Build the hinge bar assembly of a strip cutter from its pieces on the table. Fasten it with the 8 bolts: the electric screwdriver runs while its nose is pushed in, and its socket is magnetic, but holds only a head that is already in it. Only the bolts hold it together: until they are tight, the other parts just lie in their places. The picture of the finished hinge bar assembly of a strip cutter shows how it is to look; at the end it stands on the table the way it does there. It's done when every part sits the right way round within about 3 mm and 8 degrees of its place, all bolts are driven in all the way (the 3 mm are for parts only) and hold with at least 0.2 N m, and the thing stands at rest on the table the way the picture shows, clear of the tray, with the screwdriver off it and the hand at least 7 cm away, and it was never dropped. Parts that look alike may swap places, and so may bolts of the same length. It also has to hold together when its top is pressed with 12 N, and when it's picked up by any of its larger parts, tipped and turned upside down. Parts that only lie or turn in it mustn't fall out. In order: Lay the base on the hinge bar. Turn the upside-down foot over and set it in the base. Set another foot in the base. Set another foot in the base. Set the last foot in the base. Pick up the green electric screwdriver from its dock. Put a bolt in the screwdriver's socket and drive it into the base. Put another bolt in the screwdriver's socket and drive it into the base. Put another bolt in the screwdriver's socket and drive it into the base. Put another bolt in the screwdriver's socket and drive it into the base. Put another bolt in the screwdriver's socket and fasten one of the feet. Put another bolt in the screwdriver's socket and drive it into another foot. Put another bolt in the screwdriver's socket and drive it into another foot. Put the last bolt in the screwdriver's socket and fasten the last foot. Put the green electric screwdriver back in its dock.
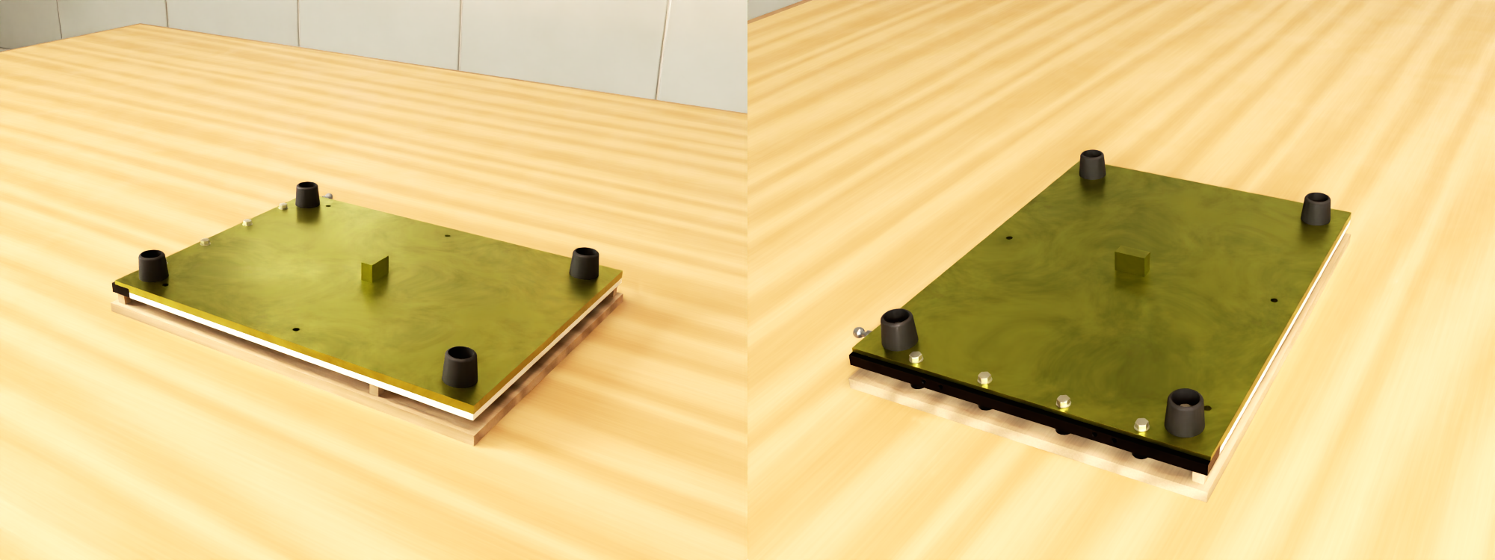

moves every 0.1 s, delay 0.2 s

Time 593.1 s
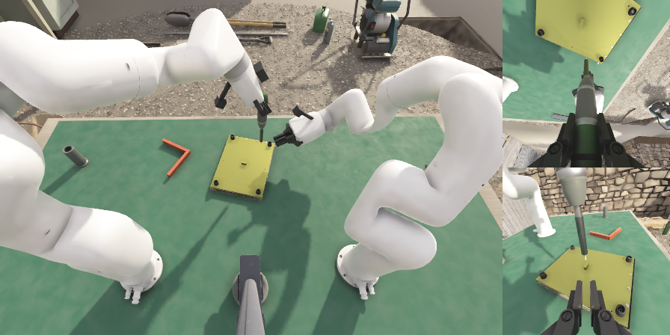C557 R529670390410535473479518596010e599573332 L509627386545589510479500598029e423558293

R549500491484508484494
R553502488484509484500 L502501503
R554504487484510484500 L504504507
R551505487485510484500 L508510513
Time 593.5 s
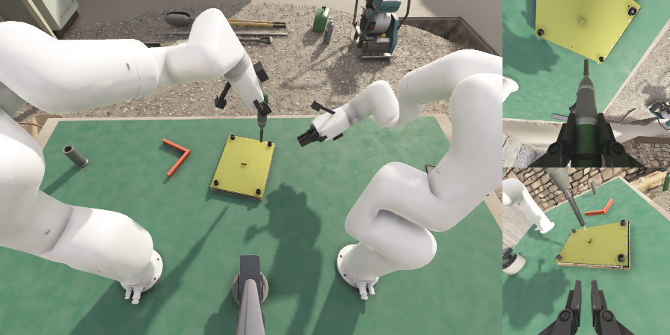C557 R551670388418550474499544590012e597568324 L509627387545589510479500598029e423558293

R554505489486511483500 L512513519500499500500
R553505489487512484500 L514518524
R554506489487513483500 L516522527501499500500
R554504489487513483500 L514524524500499500500e504512535
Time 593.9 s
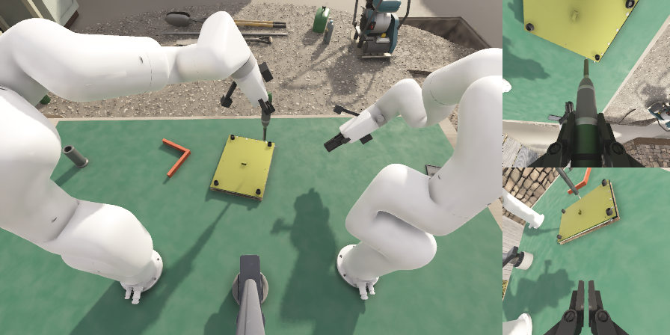C557 R574672383427564476526559576005e597565318 L514633395544589510479500598029e425560304

R553501489488514484500 L512520519
R554502489489515484500 L507516512501499499500
R554503489489515484500 L504515505
R551504488490515485500 L501511501
